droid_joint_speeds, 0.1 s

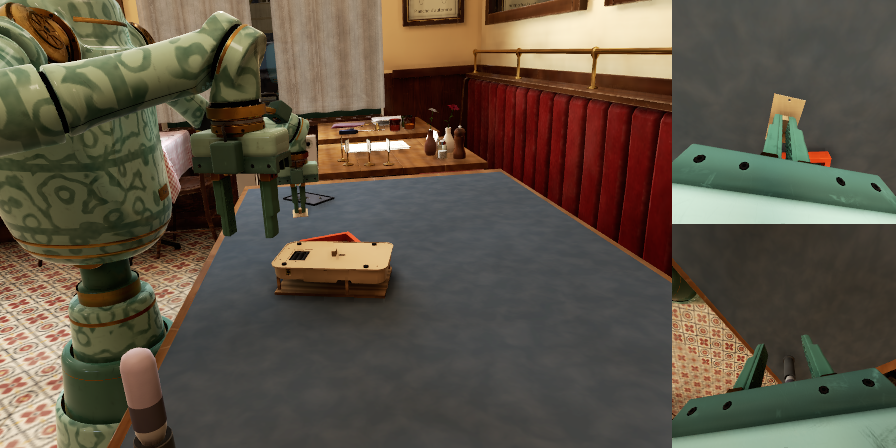R joints 34 74 -25 117 124 -125 7, 377 -409 260, 0 -1 -100, 94 -34 0, 49. L joints 29 49 -42 104 86 -108 -16, 406 311 70, 0 0 -100, 100 4 0, 7. Torso joints 372. Base. Camera 475 -1046 465, 2 95 -31, 100 -4 -6

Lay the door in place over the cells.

[0.01, 0.00, 0.00, 0.00, 0.00, 0.00, 0.01, 0.56, 0.32, -0.35, -0.33, 0.24, 0.17, -0.46, 0.56, 1.00, 0.000, 0.000, 0.000, 0.00]
